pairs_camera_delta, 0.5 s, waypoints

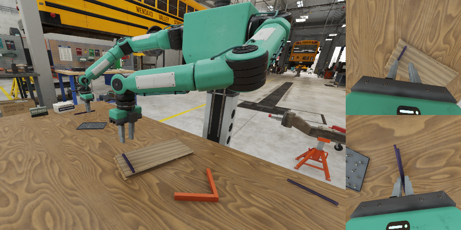R -585 -30 1071, -2 95 31, -72 -23 65, 9. L -177 88 596, -7 94 32, 60 -22 77, 30. Base. Camera 1155, 4 -94 -33

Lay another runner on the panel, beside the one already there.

R: position x=+70 y=+8 z=-82 rotation rx=-7.5 ry=+36.2 rz=-4.4 grip=-4 | L: position x=-15 y=-72 z=+38 rotation rx=+4.3 ry=-47.4 rz=-13.0 | base forward=+0 left=+0 turn_left=+0.0
